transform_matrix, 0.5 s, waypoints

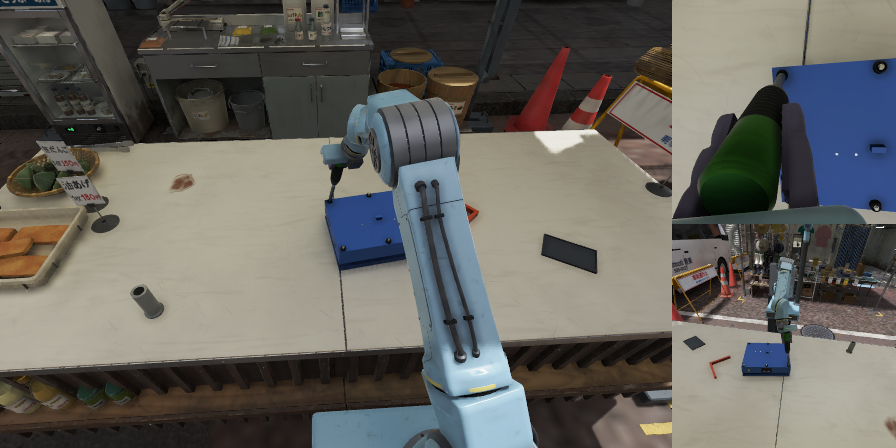R 761 116 250, 48 23 -85, 27 -96 -10, 30. Base. Camera 20 180 778, 69 -4 -72, -6 -100 0
matrix: 0.836 0.273 0.476 0.761 0.184 -0.957 0.226 0.116 0.517 -0.101 -0.850 0.250; gripper: 0.030
base: 0.000 0.000 0.000

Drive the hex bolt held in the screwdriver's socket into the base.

matrix: 0.836 0.273 0.475 0.761 0.184 -0.957 0.226 0.116 0.516 -0.101 -0.851 0.251; gripper: 0.000
